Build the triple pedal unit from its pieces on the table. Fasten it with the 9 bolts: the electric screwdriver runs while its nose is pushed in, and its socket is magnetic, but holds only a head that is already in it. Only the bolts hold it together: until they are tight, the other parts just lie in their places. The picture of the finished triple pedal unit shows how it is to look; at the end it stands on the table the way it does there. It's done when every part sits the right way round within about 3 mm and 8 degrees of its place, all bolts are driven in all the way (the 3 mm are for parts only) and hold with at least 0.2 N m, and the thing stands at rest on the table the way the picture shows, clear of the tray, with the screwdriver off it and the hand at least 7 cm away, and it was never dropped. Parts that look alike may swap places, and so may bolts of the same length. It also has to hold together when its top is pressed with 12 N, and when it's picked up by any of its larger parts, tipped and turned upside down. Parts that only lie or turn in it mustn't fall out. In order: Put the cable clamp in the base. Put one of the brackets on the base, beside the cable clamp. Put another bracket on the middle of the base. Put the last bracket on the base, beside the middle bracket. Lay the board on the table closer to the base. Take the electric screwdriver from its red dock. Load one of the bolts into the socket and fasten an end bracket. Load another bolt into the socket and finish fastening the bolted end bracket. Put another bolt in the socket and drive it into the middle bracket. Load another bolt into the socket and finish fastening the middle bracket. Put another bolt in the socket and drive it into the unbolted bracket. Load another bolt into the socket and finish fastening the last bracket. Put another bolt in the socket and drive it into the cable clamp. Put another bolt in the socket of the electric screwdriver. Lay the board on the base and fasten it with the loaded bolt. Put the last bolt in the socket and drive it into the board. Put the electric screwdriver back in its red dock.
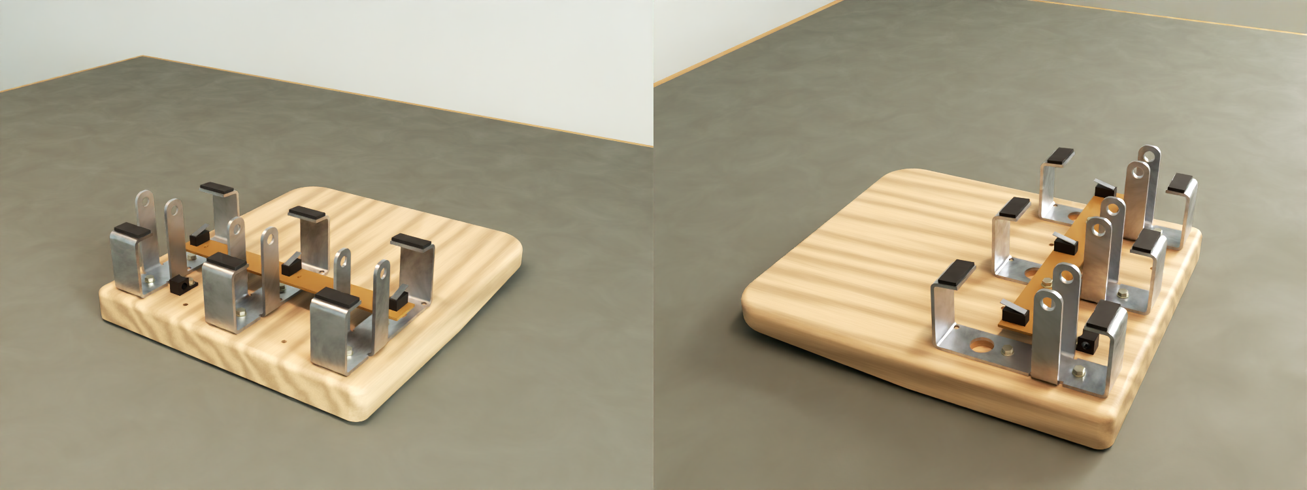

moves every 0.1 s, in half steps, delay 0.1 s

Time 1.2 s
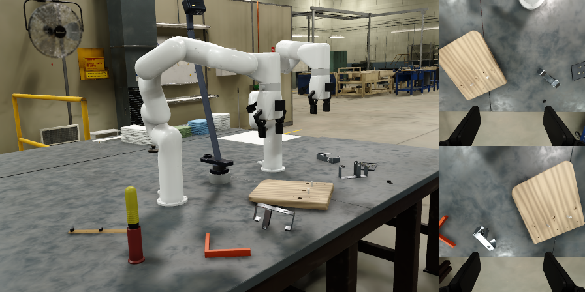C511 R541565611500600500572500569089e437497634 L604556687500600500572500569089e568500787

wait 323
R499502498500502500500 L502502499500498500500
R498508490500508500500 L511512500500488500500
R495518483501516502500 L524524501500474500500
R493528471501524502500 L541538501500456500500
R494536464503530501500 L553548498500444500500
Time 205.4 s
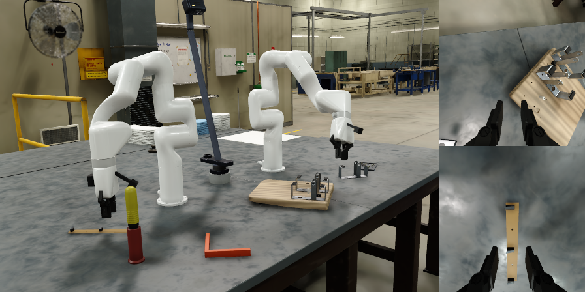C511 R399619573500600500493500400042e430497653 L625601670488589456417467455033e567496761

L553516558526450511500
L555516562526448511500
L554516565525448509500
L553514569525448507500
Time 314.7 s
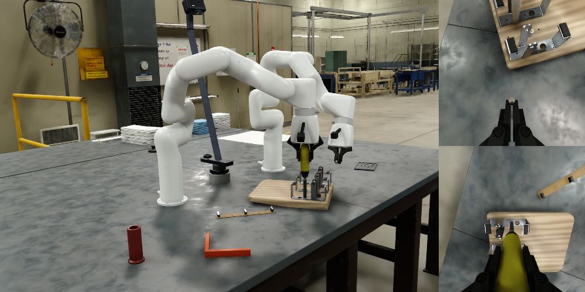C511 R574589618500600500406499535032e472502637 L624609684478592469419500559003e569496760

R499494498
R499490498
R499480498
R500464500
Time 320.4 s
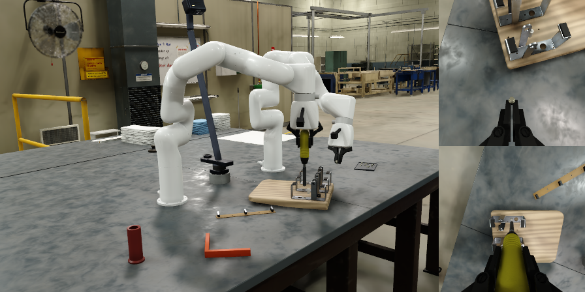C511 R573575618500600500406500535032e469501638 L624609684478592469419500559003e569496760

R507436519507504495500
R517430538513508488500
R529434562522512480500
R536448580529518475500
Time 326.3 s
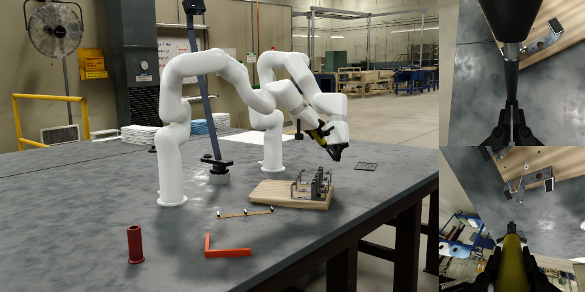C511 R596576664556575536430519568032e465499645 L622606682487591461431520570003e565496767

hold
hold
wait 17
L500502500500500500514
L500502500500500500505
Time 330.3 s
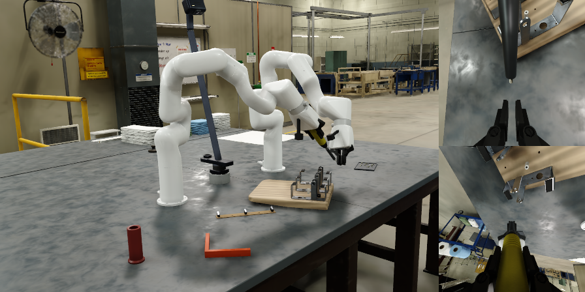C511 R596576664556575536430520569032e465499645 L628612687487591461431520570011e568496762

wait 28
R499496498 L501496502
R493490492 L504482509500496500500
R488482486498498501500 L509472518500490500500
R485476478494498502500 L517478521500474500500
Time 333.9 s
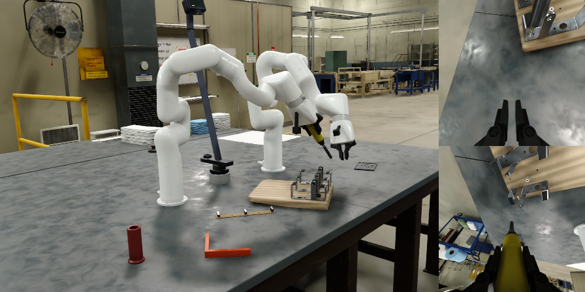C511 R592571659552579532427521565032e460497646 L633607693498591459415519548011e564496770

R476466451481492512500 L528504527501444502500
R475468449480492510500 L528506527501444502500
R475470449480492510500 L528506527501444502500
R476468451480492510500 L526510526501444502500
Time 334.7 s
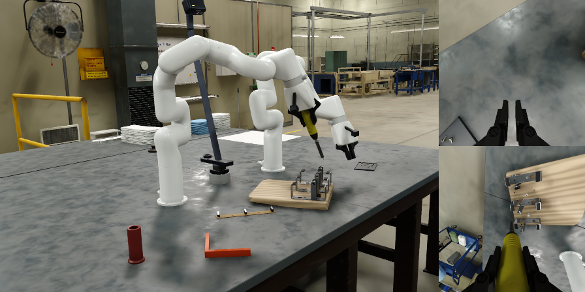C511 R581557636535593511417526549032e454496647 L645610706526592471408515465011e560496766

R473468448478492509500 L526508526498444501500
R473474448480492508500 L526508528498444501500
R471484449480492508500 L526508533499442503500
R477504458483494507500 L525506531498444501500
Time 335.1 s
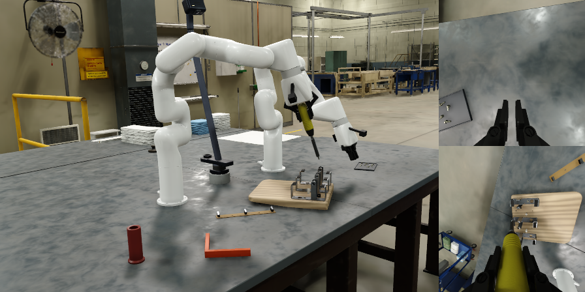C511 R575551625529596498412527539032e453496647 L651612712534592483430513430011e560496761

R484520470487494505500 L525504531498444501500
R491542484491496504500 L527506530498442501500
R496554491 L529504529498442501500
R501558497 L527508530499442503500
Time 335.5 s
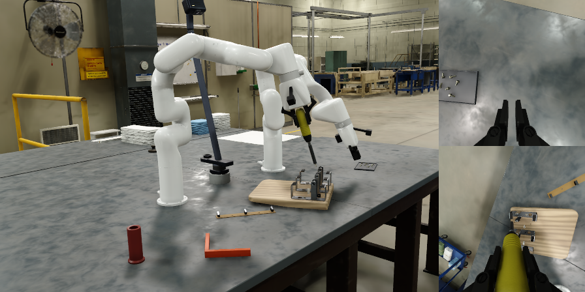C511 R572557619526596490410528534032e452496647 L656613718538593497464512407011e562496756

R503552497 L526506528498444501500
R506550498 L526508528498442501500
R504550500 L526504526498444501504
R504546500 L524504527498444501500
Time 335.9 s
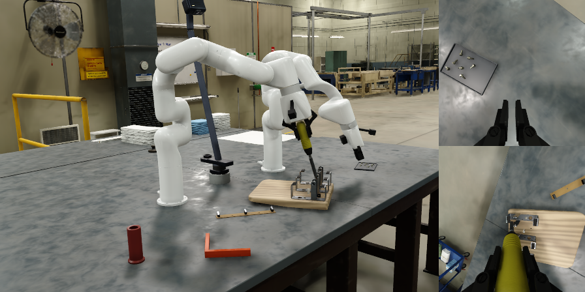C511 R573569618526596490410527534032e453496646 L662615724535593511504510401011e568496755

R504540500 L522504528497444499500
R504536500 L525506529497442499500
R503534501 L528506532500442500500
R502526499 L525508531500444500500e549510519
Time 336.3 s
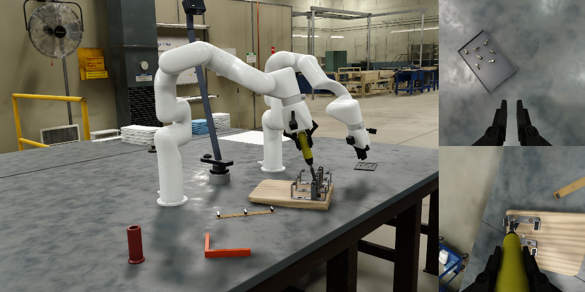C511 R574578618526596490410527533032e456497645 L667616730528593523545508411015e576497758

R502520499 L524506527497446499500
R501516497 L524506527497444499503
R503510497 L524506527499444498500
R502508499 L522508528500444500500
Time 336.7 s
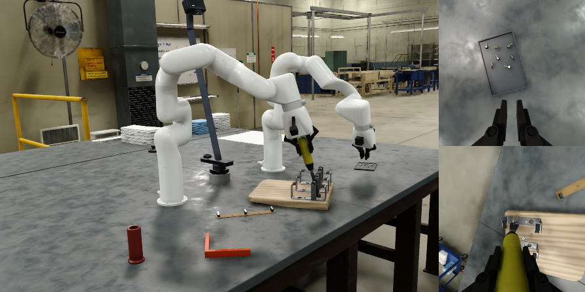C511 R574583618526596490410528533032e458497644 L672618736517594531577507436015e586499761

R502506499 L523506525499444498497
R504506500 L521506526499444498500
R504506499 L522508528499444498500e542520513
L524508527499444498500
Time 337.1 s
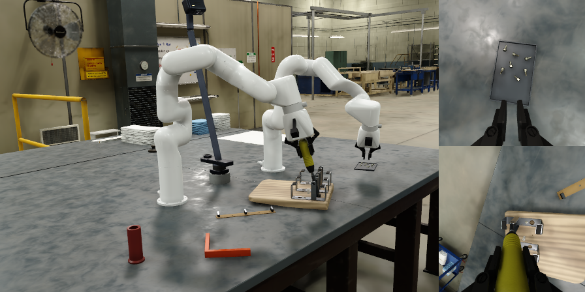C511 R575585618526596490410527533032e459497643 L677619742505594535596505473013e594503763

L523508525499444498500
R500498500 L525506525501444497500
L523506525502444499500
L526506526501442497500
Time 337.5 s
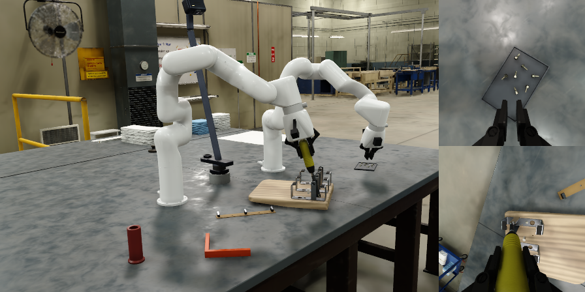C511 R575585618526596490410528533032e459497643 L682621748492594534599504513013e602507765

L525506525501444497500e533526513
L523508525499446498500
L523508525499444498500
L526506526502442499500
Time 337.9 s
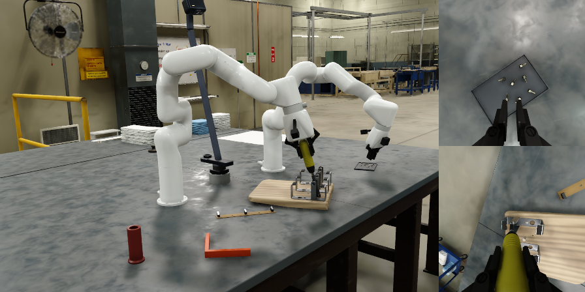C511 R575585618526596490410528533032e459498643 L687622753480594528585502552013e609513767

L522508523502446499500
L522508523502448499500
L520506522501456497500
L514504514501466497500
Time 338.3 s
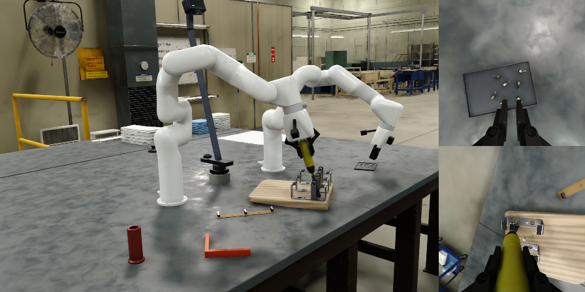C511 R575585618526596490410528533032e459498643 L692624758471594519558501581013e615518768

L511502511500478500500
L507500506500488500500
hold
hold
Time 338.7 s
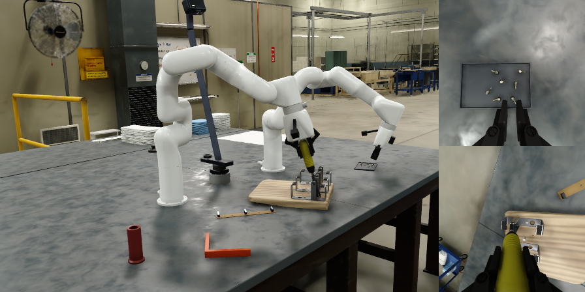C511 R575585618526596490410528533032e459498643 L693624760469594516546500589013e617520769

hold
hold
hold
hold
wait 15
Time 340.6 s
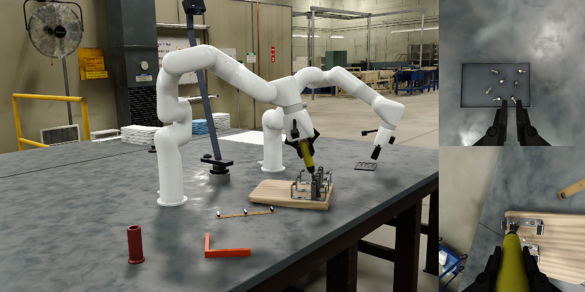C511 R575585618526596490410528533032e459498643 L693624760469594516546500589013e617520769

hold
hold
hold
hold
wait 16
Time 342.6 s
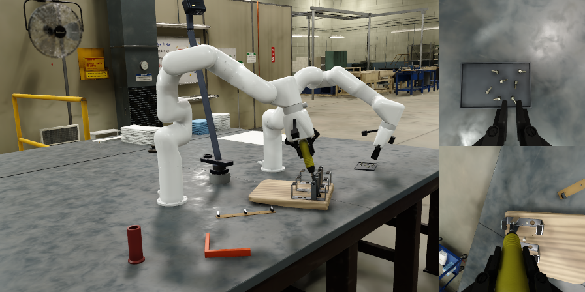C511 R575585618526596490410528533032e459498643 L693624760469594516546500589013e617520769

hold
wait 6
L498502501
L493508505
L490514508
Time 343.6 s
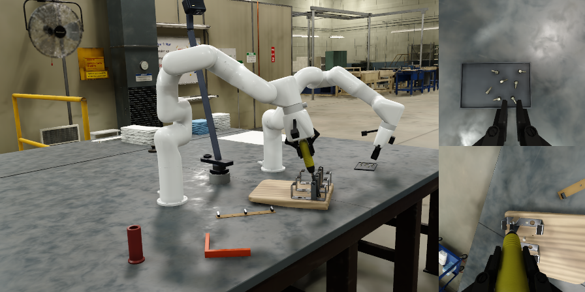C511 R575585618526596490410528533032e459498643 L693624760470594516546500589013e617520769

L487520512e498500512
L487522510
L490522506
L494518502
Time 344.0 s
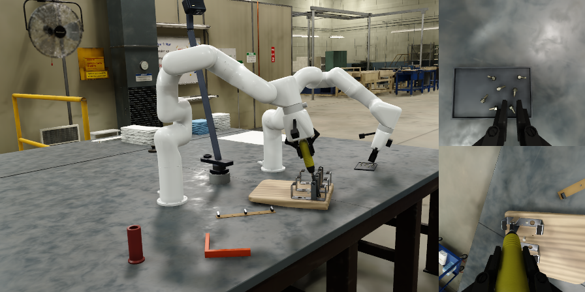C511 R575585618526596490410528533032e459498643 L690629762469594516546500589013e617520770

L501514502
L500512500
L499508498
L499506498
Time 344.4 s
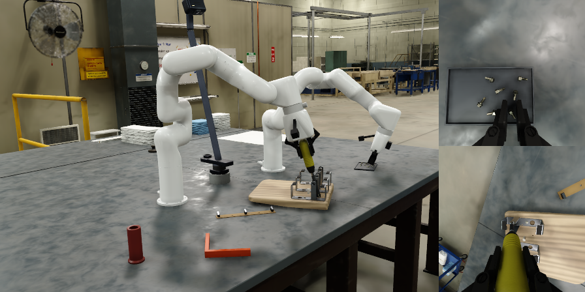C511 R575585618526596490410528533032e459498643 L690631762469594516546500589013e617521771

hold
L500502500
L500500500500500500492
hold
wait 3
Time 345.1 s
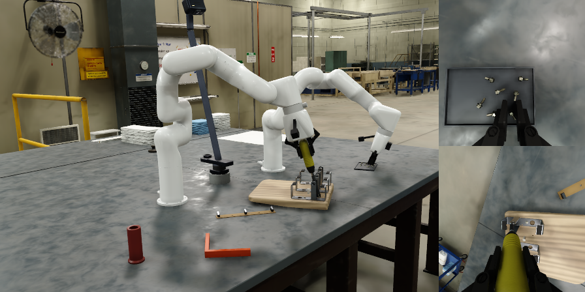C511 R575585618526596490410528533032e459498643 L690632762469594516546500589013e618521770

hold
hold
hold
L500500500500500500497
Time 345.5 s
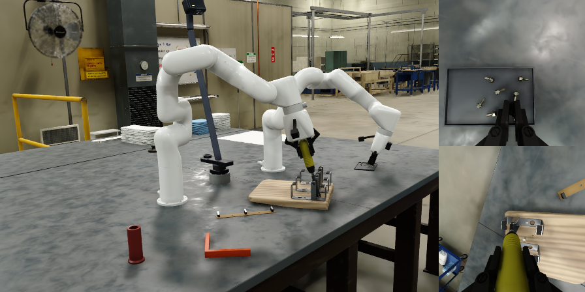C511 R575585618526596490410528533032e459498643 L690632762469594516546500589008e618521770

L500500500500500500497
L500500500500500500497
L500500500500500500497
L500500500500500500497
L500500500500500500497
L500500500500500500497
L500500500500500500497
L500500500500500500497
L500500500500500500497
L500500500500500500497
L500500500500500500497
L500500500500500500497
L500500500500500500497
L500500500500500500497
L500496500
L500488500500500500497
L500482500500508500497
L496484501500518500497
L493490503500528500497
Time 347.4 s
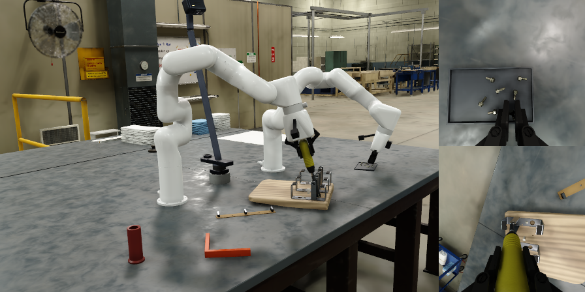C511 R575585618526596490410528533032e459498643 L690630762470594516548500588008e617520770

L493494505500534500497
L493500505500536500497
L493502503500536500497e489490504
L494500502500530500497
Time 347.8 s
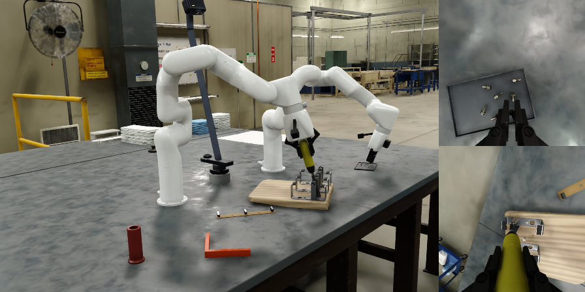C511 R575585618526596490410528533032e459498643 L689629763474594523567500574008e614517770

L494502502500524500497
L497504503500514500497
L499508503500506500500
L500508500
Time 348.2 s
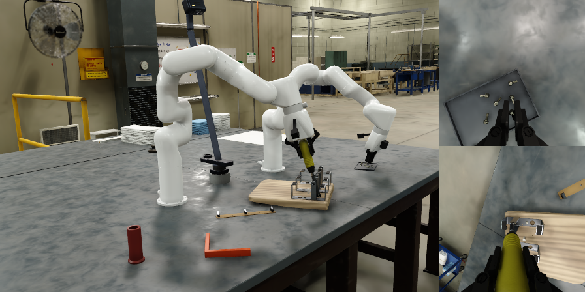C511 R575585618526596490410528533032e459498643 L688629764479594527579500561008e612516770

L498510501
L500508500
L500510500
L499508498500500500514
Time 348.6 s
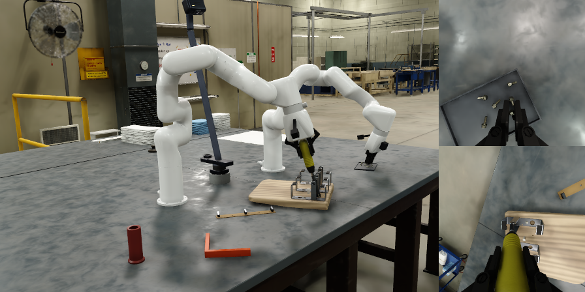C511 R575585618526596490410528533032e459498643 L688631764479594527579501561008e613516770

L501504502500500500505
hold
L500500500
hold
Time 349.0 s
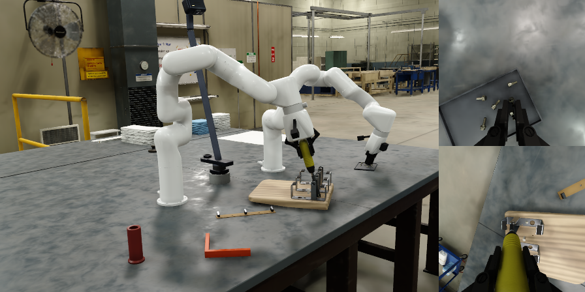C511 R575585618526596490410528533032e459498643 L688632764479594527579501561014e613517770

hold
L500492500
L500476500499500498500
L504470499493494494500
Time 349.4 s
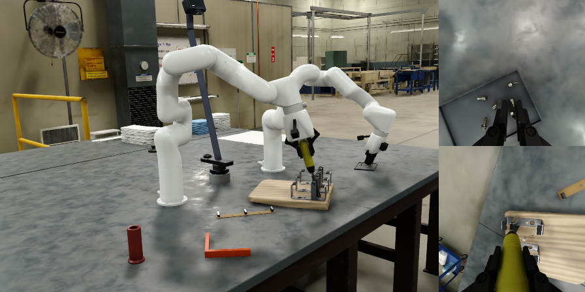C511 R575585618526596490410528533032e459498643 L688631764479594527579501561013e613517770

L509478494486484486500
L509492494477474481500
L515492490473468474500
L518494491471464471503
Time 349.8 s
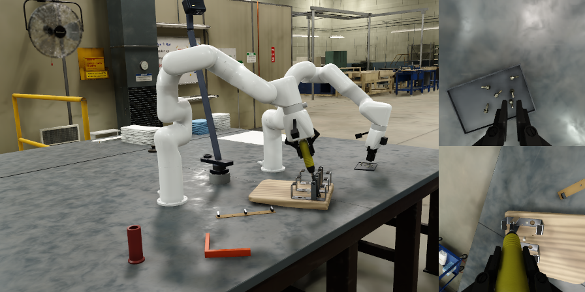C511 R575585618526596490410528533032e459498643 L689627763487598514571500571013e608512772

L517494489471464466503e463478521
L517492493476466467497
L517492493478468468500
L514494492482472471500
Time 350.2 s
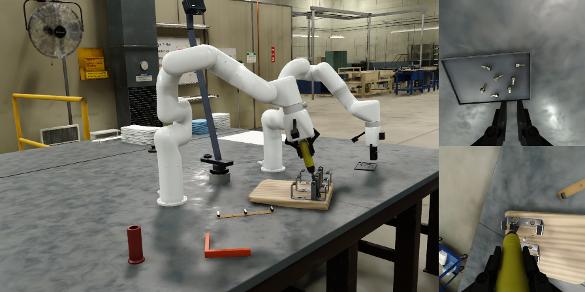C511 R575585618526596490410528533032e459498643 L693625761509599495550500587012e601508775

L509496496489480478500
L508498499494488485500
hold
hold
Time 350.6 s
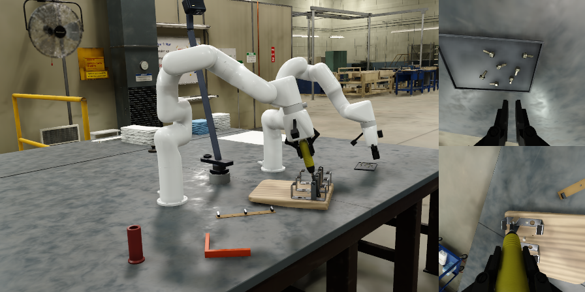C511 R575585618526596490410528533032e459498643 L695624760523597490539500592011e598506775

hold
hold
hold
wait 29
R499502498 L498500501500502500500
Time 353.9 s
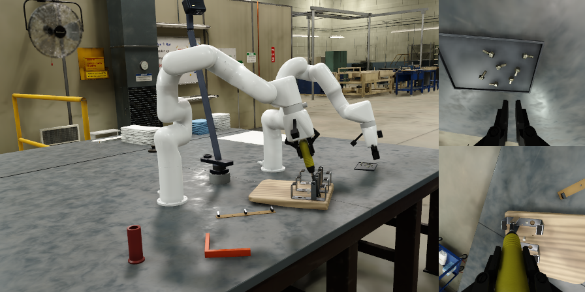C511 R575585618526596490410528533032e459498643 L695624760524597490539500592011e598506775

R499506498 L496504500500504500500
R499508498 L494508500500508500500
R499506498 L491512499500512500500
L490512502500514500500
